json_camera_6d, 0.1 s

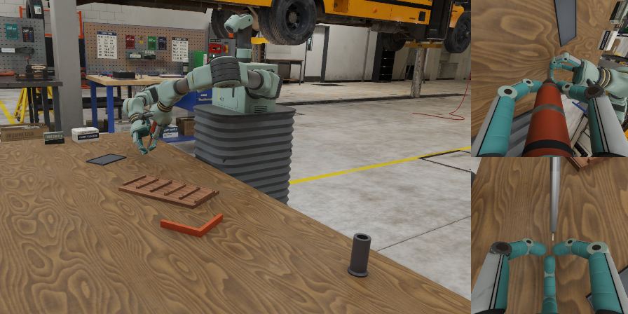R -388 -24 1761, 34 88 -33, -94 33 -9, 13, tips 0 -15 132, 12 7 132, -12 7 132. L -335 -107 1653, -40 57 71, -83 -56 -2, 25, tips 0 21 145, 17 -10 145, -18 -10 145. Base. Camera 502, 4 -96 -27
{"right": {"position": [-0.388, -0.024, 1.761], "rotation": [-0.035, -0.343, -0.939, -0.938, 0.335, -0.088], "gripper": 0.013, "thumb": [0.000, -0.015, 0.132], "index": [0.012, 0.007, 0.132], "middle": [-0.012, 0.007, 0.132]}, "left": {"position": [-0.335, -0.107, 1.653], "rotation": [-0.387, 0.599, -0.701, -0.830, -0.557, -0.018], "gripper": 0.025, "thumb": [0.000, 0.021, 0.145], "index": [0.017, -0.010, 0.145], "middle": [-0.018, -0.010, 0.145]}, "base": [0.000, 0.000, 0.000]}

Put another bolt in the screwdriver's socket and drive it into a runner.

{"right": {"position": [-0.388, -0.024, 1.761], "rotation": [-0.036, -0.341, -0.939, -0.938, 0.335, -0.085], "gripper": 0.013, "thumb": [0.000, -0.015, 0.132], "index": [0.012, 0.007, 0.132], "middle": [-0.012, 0.007, 0.132]}, "left": {"position": [-0.339, -0.106, 1.602], "rotation": [-0.384, 0.536, -0.752, -0.854, -0.515, 0.069], "gripper": 0.010, "thumb": [-0.001, -0.004, 0.131], "index": [-0.018, 0.010, 0.115], "middle": [0.020, 0.008, 0.113]}, "base": [0.000, 0.000, 0.000]}
